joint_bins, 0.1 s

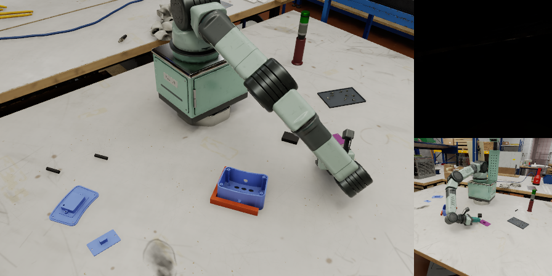R joints 11 96 37 56 3 90 41, 401 152 25, -78 54 -32, -57 -82 0, 6. Camera 875 -688 816, -59 48 -65, 63 78 0

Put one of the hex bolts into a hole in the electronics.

128 128 128 128 128 128 128 10
